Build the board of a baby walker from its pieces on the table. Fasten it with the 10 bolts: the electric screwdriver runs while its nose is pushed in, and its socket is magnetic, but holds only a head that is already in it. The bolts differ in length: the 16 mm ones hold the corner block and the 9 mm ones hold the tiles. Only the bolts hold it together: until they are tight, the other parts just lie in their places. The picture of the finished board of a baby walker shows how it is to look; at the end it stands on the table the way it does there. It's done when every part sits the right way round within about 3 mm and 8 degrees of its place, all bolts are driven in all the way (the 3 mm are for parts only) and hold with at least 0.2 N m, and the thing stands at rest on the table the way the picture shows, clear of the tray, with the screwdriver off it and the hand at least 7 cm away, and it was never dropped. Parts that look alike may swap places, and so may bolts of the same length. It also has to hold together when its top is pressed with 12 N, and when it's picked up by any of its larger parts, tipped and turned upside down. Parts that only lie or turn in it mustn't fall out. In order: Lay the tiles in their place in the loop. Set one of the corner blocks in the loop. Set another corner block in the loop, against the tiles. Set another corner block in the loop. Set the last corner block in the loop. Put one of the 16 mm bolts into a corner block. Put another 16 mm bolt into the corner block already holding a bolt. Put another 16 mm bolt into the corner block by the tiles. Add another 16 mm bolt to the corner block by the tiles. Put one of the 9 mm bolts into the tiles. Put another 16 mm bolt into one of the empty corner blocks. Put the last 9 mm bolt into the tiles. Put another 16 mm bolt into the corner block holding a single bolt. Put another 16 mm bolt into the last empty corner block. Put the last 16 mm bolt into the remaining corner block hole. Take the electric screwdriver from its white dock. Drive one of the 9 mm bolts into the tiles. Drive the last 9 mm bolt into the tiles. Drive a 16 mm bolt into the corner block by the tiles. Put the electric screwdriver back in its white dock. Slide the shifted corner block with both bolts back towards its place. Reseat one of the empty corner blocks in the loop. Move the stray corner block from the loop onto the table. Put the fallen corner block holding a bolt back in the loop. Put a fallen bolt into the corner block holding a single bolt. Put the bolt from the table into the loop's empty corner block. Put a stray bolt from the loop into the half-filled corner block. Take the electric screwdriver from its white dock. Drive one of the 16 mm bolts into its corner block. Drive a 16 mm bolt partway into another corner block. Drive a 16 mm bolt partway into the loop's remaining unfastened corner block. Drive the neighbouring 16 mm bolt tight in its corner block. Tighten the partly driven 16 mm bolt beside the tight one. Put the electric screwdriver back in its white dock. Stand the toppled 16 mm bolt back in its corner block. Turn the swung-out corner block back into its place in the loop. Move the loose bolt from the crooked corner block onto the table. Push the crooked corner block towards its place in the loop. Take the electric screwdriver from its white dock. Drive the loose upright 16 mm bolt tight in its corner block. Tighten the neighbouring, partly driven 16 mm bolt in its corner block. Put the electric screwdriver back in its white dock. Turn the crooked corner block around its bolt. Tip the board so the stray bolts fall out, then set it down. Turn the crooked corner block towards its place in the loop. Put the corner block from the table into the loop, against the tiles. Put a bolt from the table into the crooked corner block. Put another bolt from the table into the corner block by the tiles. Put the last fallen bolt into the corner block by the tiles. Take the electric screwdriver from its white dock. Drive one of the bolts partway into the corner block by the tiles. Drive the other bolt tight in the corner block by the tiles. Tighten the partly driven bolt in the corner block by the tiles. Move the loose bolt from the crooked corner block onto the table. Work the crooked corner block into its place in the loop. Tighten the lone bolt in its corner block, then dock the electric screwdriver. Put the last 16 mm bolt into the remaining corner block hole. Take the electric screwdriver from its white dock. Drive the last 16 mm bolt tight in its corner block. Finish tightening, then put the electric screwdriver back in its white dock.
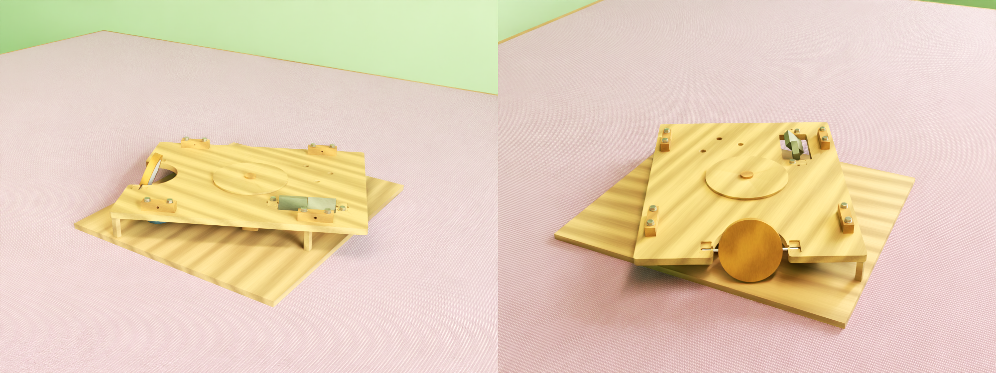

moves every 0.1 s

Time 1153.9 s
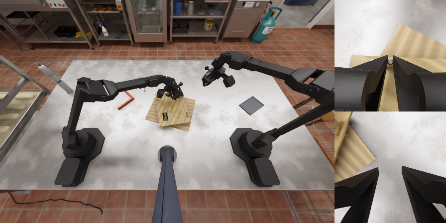C560 R557635370487598517574498567030 L525653365564576512518500402006 E500560

L502495502
hold
hold
L502494502
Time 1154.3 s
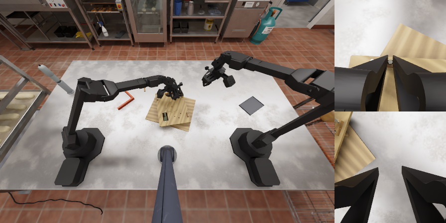C560 R557635370487598517574498567030 L525654365564576512518500402006 E500560

hold
hold
hold
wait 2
L502494502501499498515
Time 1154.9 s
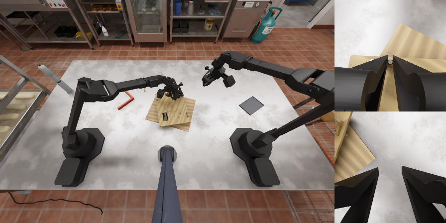C560 R557635370487598517574498567030 L525654365564576512518500402006 E500560

L502489502501500498505
L503483502502500497500
L503482501
L504481501
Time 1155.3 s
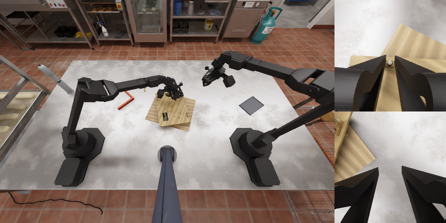C560 R557635370487598517574498567030 L525654365564575512518500402011 E500560

L503472502502500496500
L503461502503500495500
L496452504502499496500
L486444506502497497500
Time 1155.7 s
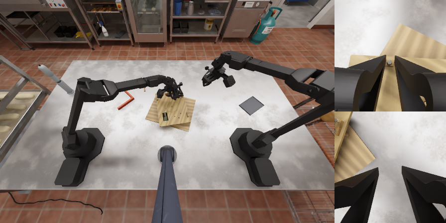C560 R557635370487598517574498567030 L525652365564576512518500402011 E500560

L470445511500494500500
L455452517498491503519
L444460520497488506500
L438465520496487507500
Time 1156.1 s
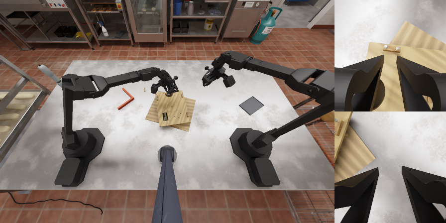C560 R557635370487598517574498567030 L514643368559580514526497404021 E500560

L436468517497486507500
L436470514497487507500
L435472511497486507500
L435474509497486507500
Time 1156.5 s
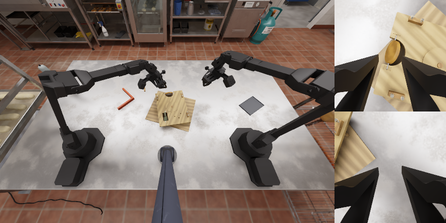C560 R557635370487598517574498567030 L493639373547586516541494409030 E500560

L434476507497485507500
L434477505497485508500
L434479502497485508500
L435480499497485508500
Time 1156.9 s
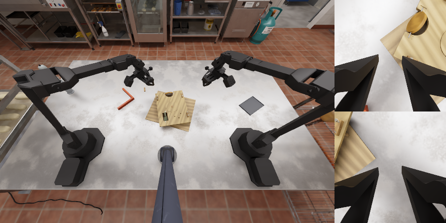C560 R557635370487598517574498567030 L472637374535592518557494418030 E500560

L435481496497485508500
L436482494497484508500
L439483492498485508500
L445485491499486507500
